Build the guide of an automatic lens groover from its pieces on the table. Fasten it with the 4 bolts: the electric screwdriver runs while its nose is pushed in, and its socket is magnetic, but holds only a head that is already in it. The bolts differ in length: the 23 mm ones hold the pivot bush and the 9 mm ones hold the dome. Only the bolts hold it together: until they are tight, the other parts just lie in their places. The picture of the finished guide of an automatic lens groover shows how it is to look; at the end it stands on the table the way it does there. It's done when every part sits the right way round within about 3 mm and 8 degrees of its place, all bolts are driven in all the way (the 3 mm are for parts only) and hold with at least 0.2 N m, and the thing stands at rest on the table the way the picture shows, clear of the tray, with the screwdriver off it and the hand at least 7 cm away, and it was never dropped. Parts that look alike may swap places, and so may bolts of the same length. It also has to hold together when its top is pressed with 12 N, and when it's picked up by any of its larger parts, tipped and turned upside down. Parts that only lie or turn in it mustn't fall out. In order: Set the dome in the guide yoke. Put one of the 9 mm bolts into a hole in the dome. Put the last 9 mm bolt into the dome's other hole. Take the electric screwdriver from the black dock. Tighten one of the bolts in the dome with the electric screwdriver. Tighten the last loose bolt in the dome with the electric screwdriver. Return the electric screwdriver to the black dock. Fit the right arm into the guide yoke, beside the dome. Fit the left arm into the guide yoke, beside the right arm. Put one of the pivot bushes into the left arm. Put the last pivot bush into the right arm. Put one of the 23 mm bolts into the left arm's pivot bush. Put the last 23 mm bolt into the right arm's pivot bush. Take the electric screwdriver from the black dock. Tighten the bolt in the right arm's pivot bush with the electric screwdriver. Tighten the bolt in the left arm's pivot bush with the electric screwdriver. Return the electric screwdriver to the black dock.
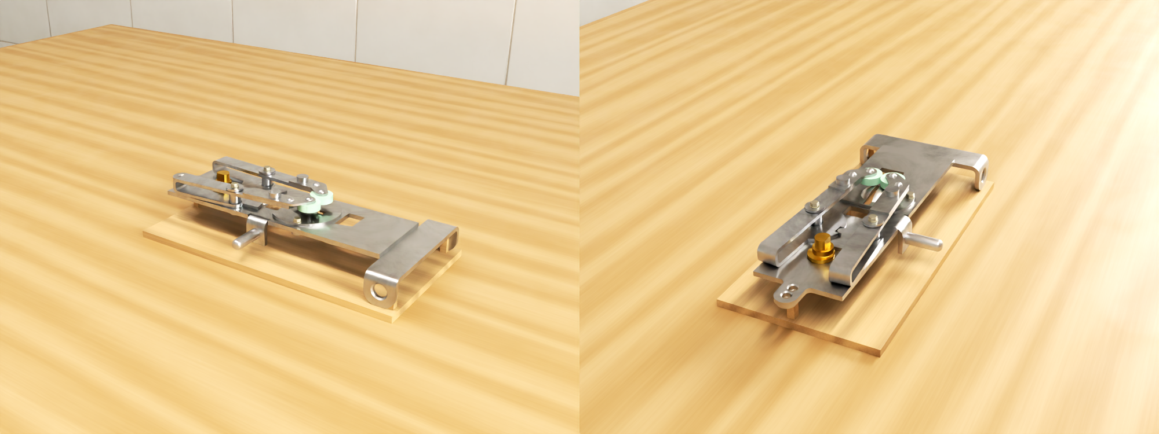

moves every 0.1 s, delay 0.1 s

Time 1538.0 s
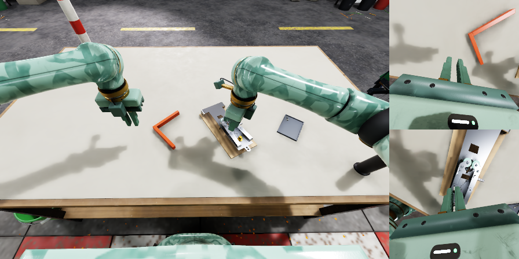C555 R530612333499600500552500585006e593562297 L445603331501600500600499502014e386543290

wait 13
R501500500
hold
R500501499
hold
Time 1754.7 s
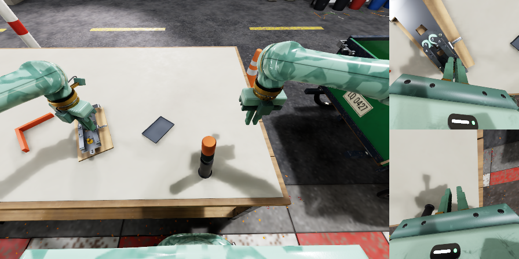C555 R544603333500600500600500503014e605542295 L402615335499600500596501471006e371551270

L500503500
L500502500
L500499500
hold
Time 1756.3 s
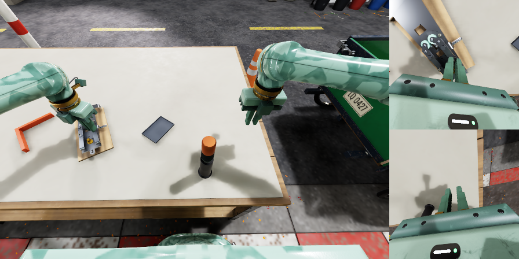C555 R544603333500600500600500503014e605542295 L402616335499600500596501471006e371552271

L500501499
hold
hold
hold
hold
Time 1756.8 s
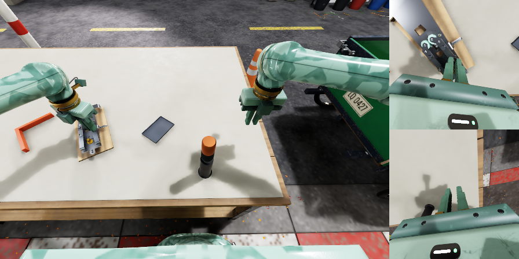C555 R544604333500600500600500503014e605542295 L402616335499600500596501471006e371552271

L501501499
hold
L501501500
L500500501
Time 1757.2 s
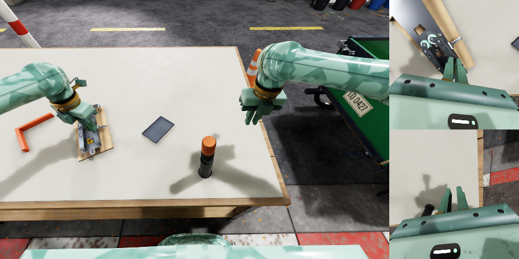C555 R544603333500600500600500503014e605542295 L403616335499600500596501471006e371552271

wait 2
L499500500
hold
L499501499
hold
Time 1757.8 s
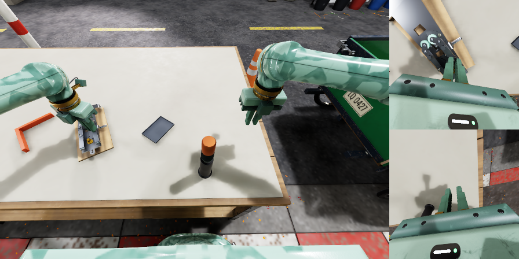C555 R544603333500600500600500503014e605542295 L402616335499600500596501471006e371552271

L500500499
hold
L500501500
hold
hold
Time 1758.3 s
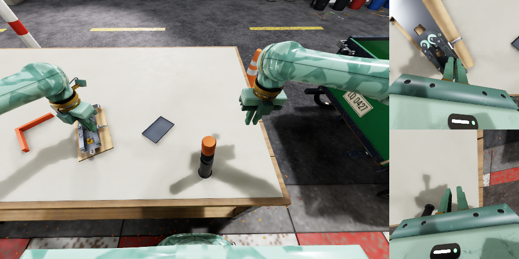C555 R544603333500600500600500503014e605542295 L402616335499600500596501471006e371552271

hold
hold
Le501511497
hold
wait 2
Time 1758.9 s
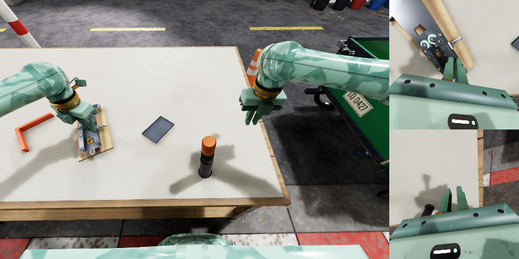C555 R544603333500600500600500503014e605542295 L403616335499600500596501471006e371554270

hold
hold
hold
hold
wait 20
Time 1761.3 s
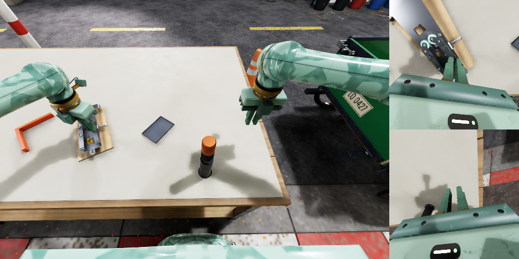C555 R544603333500600500600500503014e605542295 L402616335499600500596501471006e371554270

hold
hold
hold
hold
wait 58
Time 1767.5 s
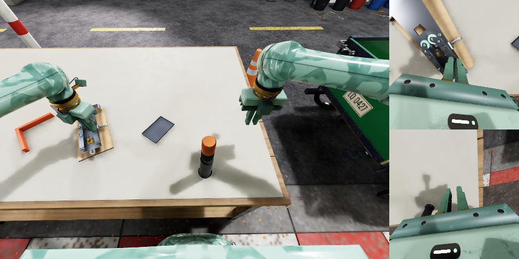C555 R544603333500600500600500503014e605542295 L402616335499600500596501471006e371554270

hold
hold
hold
hold
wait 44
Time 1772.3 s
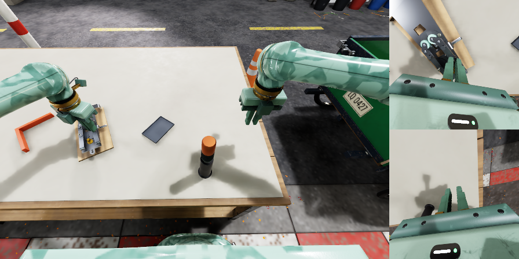C555 R544603333500600500600500503014e605542295 L402616335499600500596501471006e371554270

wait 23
L500500500500500500515
L500499500500500500506
L500498500
hold
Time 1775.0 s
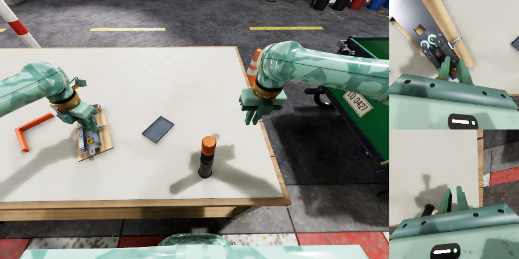C555 R544603333500600500600500503014e605542294 L403616335499600500596501471012e371554270

hold
hold
hold
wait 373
L499498501500497500512
